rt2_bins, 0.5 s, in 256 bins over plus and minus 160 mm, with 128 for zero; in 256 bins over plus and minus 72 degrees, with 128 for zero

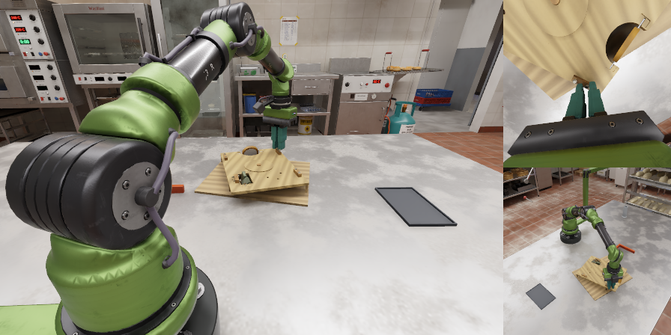R 537 -230 58, 0 -1 -100, 64 77 0, 11. Camera -174 -122 314, 90 -2 -43, -3 -100 -1

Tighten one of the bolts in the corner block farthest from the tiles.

0 129 132 128 128 129 203 225
